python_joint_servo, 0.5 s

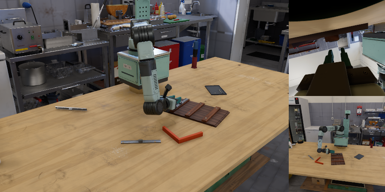R joints 39 80 8 86 36 87 15, 350 -82 69, -24 96 -17, -97 -24 0, 26. Camera 1220 -1065 647, -69 60 -40, 66 75 0
arm.servo_j([0.684, 1.392, 0.136, 1.503, 0.626, 1.524, 0.255])
arm.gripper.move(0.026)

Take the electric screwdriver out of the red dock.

arm.servo_j([0.565, 1.083, 0.161, 1.759, 0.615, 1.456, 0.336])
arm.gripper.move(0.062)
